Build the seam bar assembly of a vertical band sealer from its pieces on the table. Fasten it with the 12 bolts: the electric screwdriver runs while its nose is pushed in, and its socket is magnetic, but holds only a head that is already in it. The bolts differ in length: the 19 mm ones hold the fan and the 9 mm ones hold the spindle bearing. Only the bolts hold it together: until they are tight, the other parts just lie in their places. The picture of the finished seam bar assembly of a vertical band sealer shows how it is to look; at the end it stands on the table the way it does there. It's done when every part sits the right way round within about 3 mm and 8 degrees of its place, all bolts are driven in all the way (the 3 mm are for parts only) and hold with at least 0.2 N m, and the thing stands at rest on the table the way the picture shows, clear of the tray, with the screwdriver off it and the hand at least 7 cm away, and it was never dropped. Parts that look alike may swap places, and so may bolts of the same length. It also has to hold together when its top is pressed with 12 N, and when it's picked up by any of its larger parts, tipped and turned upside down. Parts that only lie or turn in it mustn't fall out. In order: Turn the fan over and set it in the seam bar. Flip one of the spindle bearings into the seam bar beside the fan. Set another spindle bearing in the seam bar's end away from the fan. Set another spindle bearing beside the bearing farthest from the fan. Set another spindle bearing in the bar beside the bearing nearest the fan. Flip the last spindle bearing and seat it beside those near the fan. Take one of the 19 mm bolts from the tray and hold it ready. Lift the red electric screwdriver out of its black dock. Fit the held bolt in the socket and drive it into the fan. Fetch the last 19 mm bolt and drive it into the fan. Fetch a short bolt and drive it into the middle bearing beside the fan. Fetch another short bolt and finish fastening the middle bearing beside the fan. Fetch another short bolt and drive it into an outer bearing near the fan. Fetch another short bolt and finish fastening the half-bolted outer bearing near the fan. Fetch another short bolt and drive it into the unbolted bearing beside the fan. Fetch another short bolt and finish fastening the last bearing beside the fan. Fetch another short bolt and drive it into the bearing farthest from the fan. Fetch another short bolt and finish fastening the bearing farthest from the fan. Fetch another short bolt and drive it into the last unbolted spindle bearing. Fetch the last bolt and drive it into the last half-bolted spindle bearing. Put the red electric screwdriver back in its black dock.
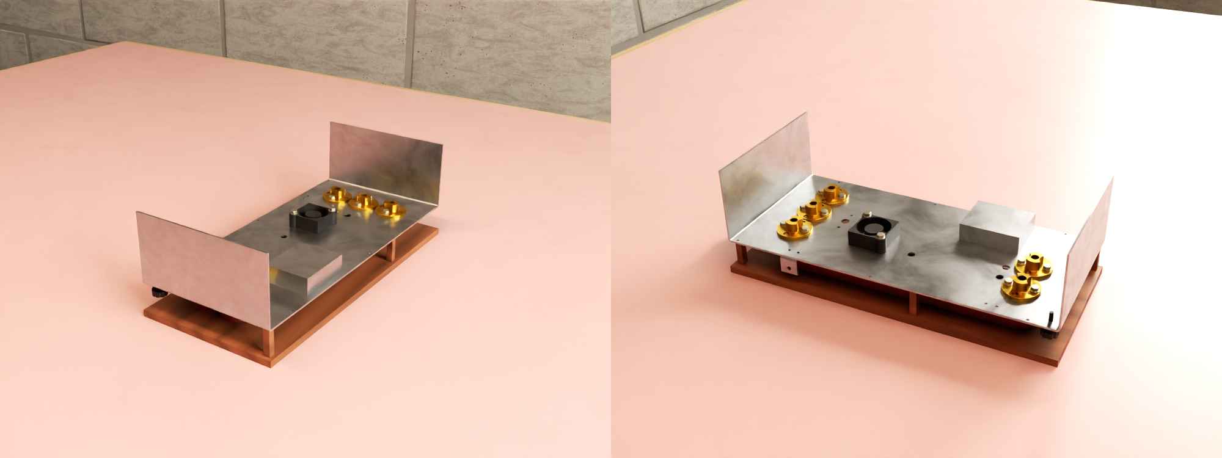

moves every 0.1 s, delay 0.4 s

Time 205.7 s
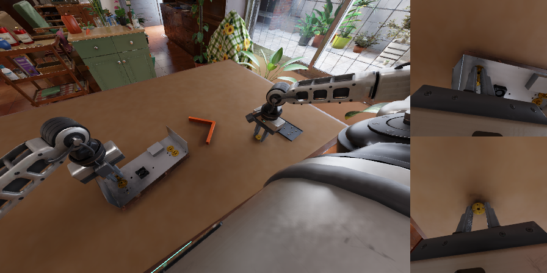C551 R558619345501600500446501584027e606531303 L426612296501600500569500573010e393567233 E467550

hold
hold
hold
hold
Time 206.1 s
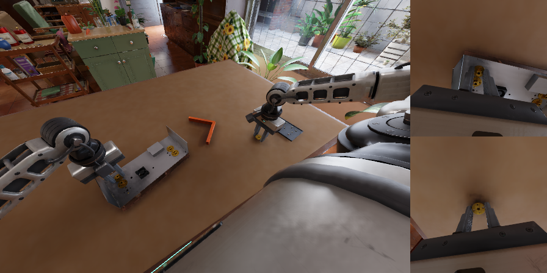C551 R558619345501600500446501584027e606531303 L426612296501600500568500573021e393567233 E467550

hold
Le498496500
hold
hold
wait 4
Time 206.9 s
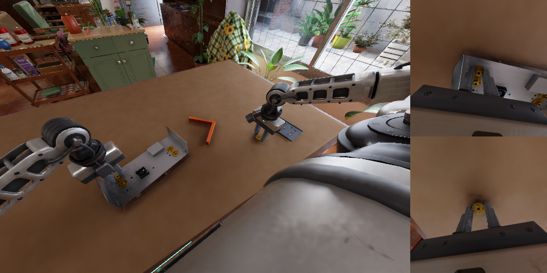C551 R558619345501600500446501584027e606531303 L426612296501600500568500573021e392566233 E467550

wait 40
R500499500
R499497500 L500498500
R498493499499500501500 L500495500500500499500
R493488497498500503500 L502488501503500496500
R487483494497501505500 L505481501506499491506
R476480490494503508500 L508476501510497482500
R466480488491505511500 L510473502514495474500
R457481485489506514500 L512472502517494467500
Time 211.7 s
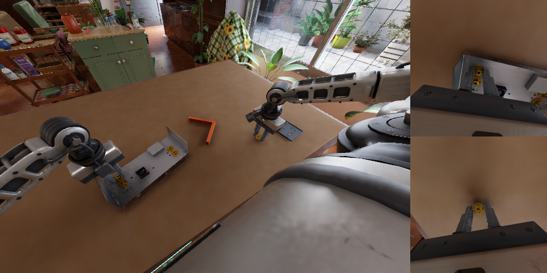C551 R558618344500600499446501584027e606530302 L426611296501600500568499573021e392565233 E467550

R451483482487507517500 L514472502520494462500
R449484481486507518500 L513471502520494460500
R449483481486507517500 L512469502520495459500
R449482481485507517500 L512467503519496459500
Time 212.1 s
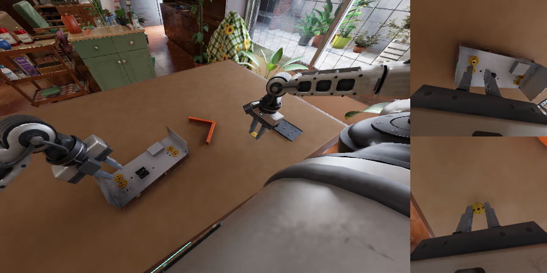C551 R548610341488599491449502586027e606530302 L429601297526596515561472574027e388566224 E467550

R448481480484506517500 L513468503517496461500e525533481
R448480482484506517500 L513473504515497466500
R447479482484506516500 L513479504512499473500
R447480481484505516500 L511486504507500483500
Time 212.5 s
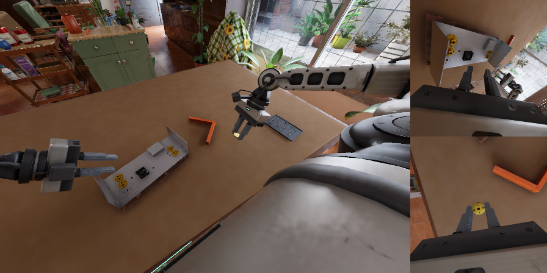C551 R526602333463589475457508590027e603533306 L435588297570559542525426563027e389573205 E467550

R447482481484504516500e480513517 L508492503504500491500
R448482481483504516500 L504496502502500496500
R449481481483504515500
R451482481482504515500
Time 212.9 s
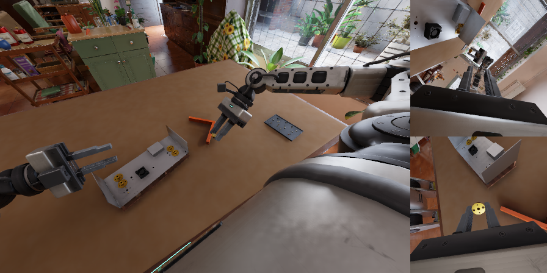C551 R504593325440570460463520591027e598537313 L440576299585509552481413545027e399585199 E467550

R452481482483503515500
R452481481483502514500
R452482481484502513500
R459486483487502511500
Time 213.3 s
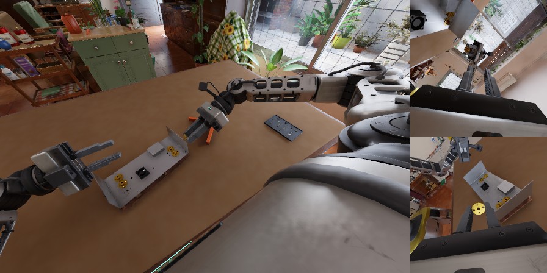C551 R481585316425543450462534586027e588545320 L442574300585499553474413542027e402588200 E467550

R468490486490501508500e474521502
R478494490494500505500
R486497494497500503500
R494499497
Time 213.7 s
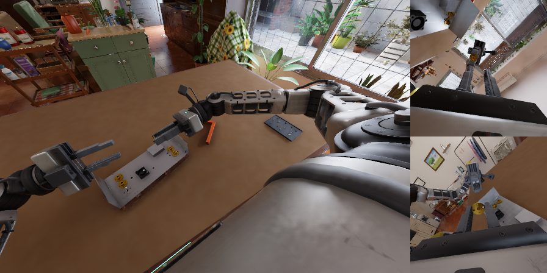C551 R460577308417512445456546577027e575558324 L442574300585500553474413542027e402588200 E467550

hold
hold
hold
hold
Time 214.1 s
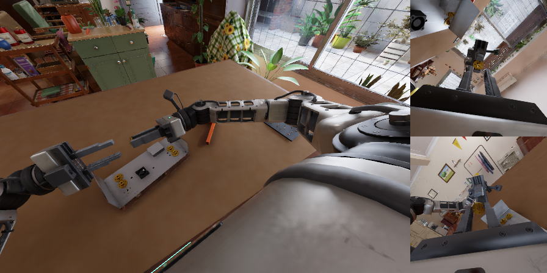C551 R449574304416499445452550572027e566564324 L442574300585500553474413542027e402588200 E467550

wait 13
L501500500
L503500501500499500500
L506500503499499500500
L509499504499499500500
L510499505499499501500
L511499506
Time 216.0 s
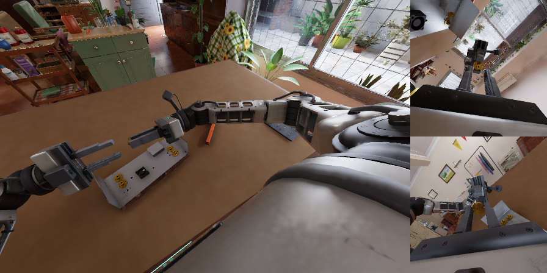C551 R449574303416499445452550572027e566565324 L442574300585500553474413542027e402588200 E467550

L510499506500499500500
L508500506
L506501504
L504500502
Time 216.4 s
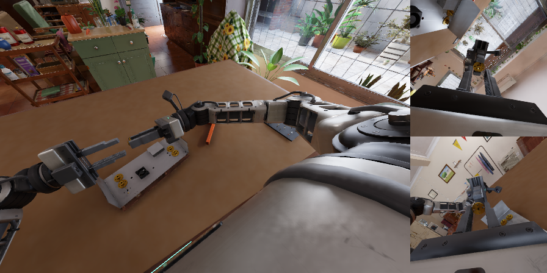C551 R449574303416499445452550572027e566565324 L445574301584501554474413542027e403588201 E467550

L502500501
L501500501500500500474
hold
hold
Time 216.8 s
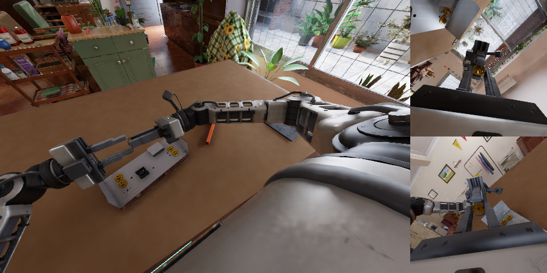C551 R449574303416499445452550572027e566565324 L449574304584501555473413542027e404589203 E467550

hold
hold
hold
hold
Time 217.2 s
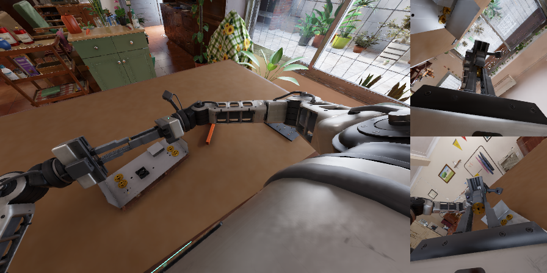C551 R449574303416499445452550572027e566565324 L450574304584501555473413542010e404589203 E467550

hold
hold
hold
Le481484497
hold
hold
R500500500
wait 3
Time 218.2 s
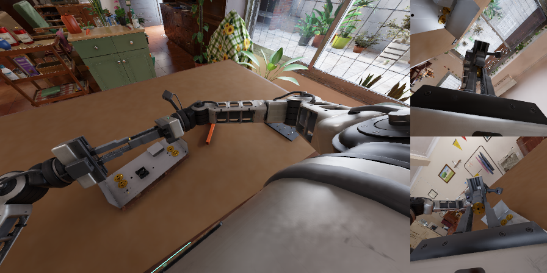C551 R449574303416499445452550572027e566565324 L450574304584501555473413542010e399585203 E467550

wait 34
R500500500500500500514
hold
hold
hold
hold
R502500501 L498499499
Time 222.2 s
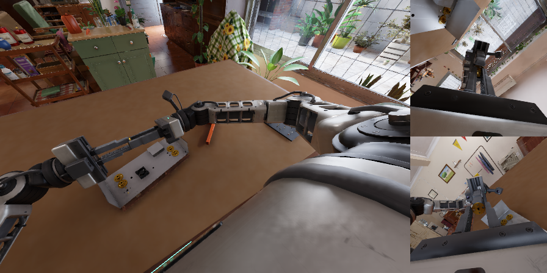C551 R449574303416499445452550572041e566565324 L450574304584501555473413542010e399585203 E467550

R504500503 L496499497500500501500
R510501507501500500500 L491501493501500502500
R518502511502500499467 L487503490503500504500
R528504515505500498500 L486505489507501511500
R536505518508500496500 L487507489511502518500
R542509520512499494500 L490508490517504526500
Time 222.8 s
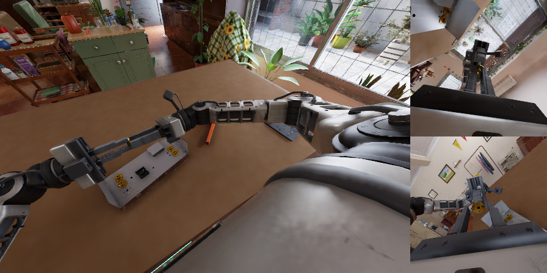C551 R450574304416499445452550572041e566564324 L449573303584501555474413542010e399585202 E467550

R545512520516498493500 L494511492520507532500
R546514520518498493500 L497513494522509535500
R546514520518497492500 L499513495523512536500
R548514519518496491500 L498513495522514536500
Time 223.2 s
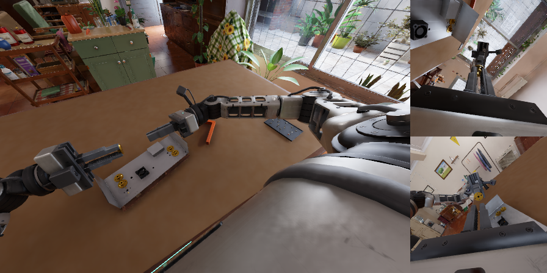C551 R461575310416506446454546576007e576559322 L443576299584509554489406533010e396582198 E467550

R550514518518496491500 L497513495521516535500
R551513518518495491500 L498513495520519534500
R552513519518494491500 L499514494519522534500
R552514520518493491500 L498513495517525533500
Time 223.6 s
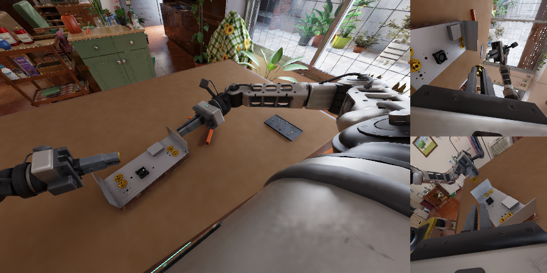C551 R481581319420528448456531584007e589548318 L441581296580534550539408500010e392578198 E467550

R552515520517493490500 L498513495516526532500
R551515520516493490500 L498512495514528530500
R551515519516492490500 L498512494513530529500
R551513520516491489500 L498512494511533528500
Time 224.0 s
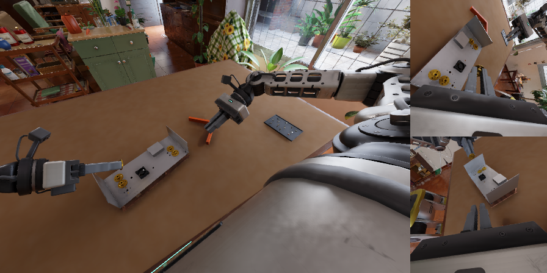C551 R503587327428552454453513587007e599538311 L441587294568558544573445459010e389574201 E467550

R551511521515491489500 L498512494509534528500
R551512522515491489500 L497511494507535526500
R551514522514490489500 L498511494505536525500
R551513521513490488500 L497511495502538523500
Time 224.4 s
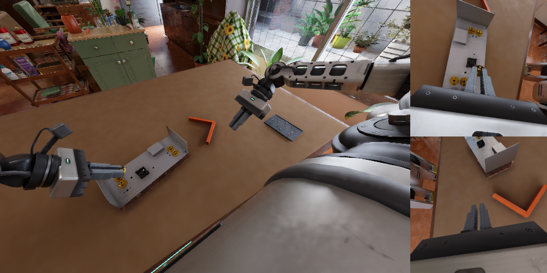C551 R526593335442572462444499583007e604532305 L440592291553578533562491422010e387570208 E467550

R552512520513490488500e505496492 L497511495500539522500
R552511521513490487500 L496511494498538519500
R550510522513489487500 L497512494497537517500
R550512522512489487500 L497513496496531514500
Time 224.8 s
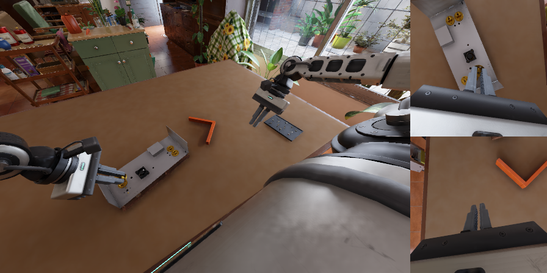C551 R548598345460587473432491573007e606527301 L439597289532592520512517402010e387566217 E467550

R548514520510490487500 L498514498496524511500
R541516516508492489500 L499513499497515506500
R532517512506493492500 L500511499499508503500
R521514508504496495500 L500506499
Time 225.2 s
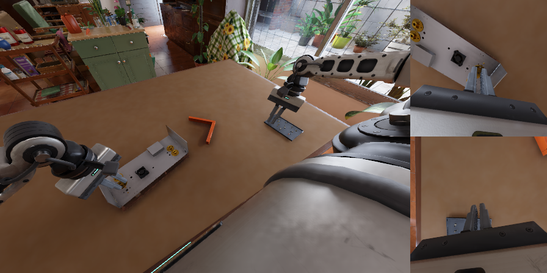C551 R570603354480597487420492560007e608525299 L437602286511599506452511413010e388562227 E467550

R512510505503498497500
R505504502 L500500500
hold
R500500500
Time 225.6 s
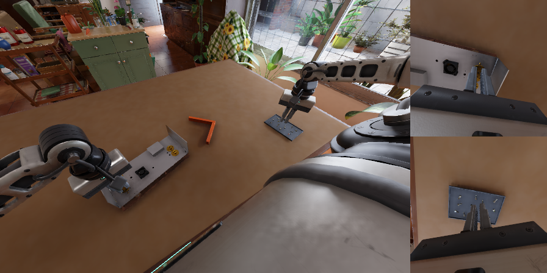C551 R588610361496600497412498548007e608525299 L436607286501600500431501427010e389562231 E467550

hold
R500500500
hold
hold
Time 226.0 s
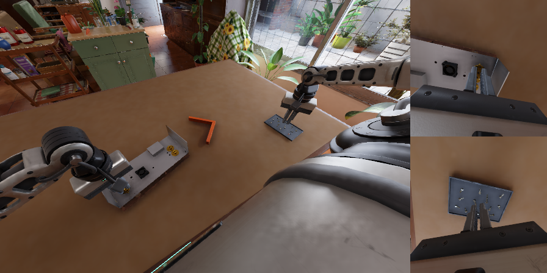C551 R591612362499600500411499546007e608525299 L437608286500600501431501428010e389562231 E467550

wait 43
R501501500
R502502500 L501502500
R502505499500501499500 L501503500
R503507499 L500504500
R504509499 L500504501
R504510500500501500500 L500504500
R502509500 L501504500
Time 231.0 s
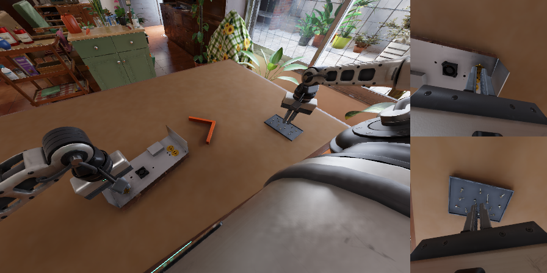C551 R592613362499600500412499547007e608525299 L437608286500600501431501428010e390562231 E467550

R501508500 L500503500
R500506500 L500503500
R500504500 L500503500
hold
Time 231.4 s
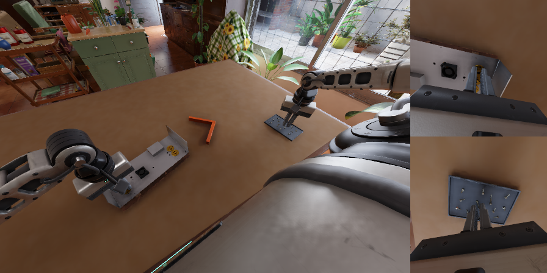C551 R594617362500600500412500548007e607526300 L437610286500600501431501428010e390563231 E467550

L500501500
R500502500499500500493 L500501500500500500515
L500501500500500500510
hold
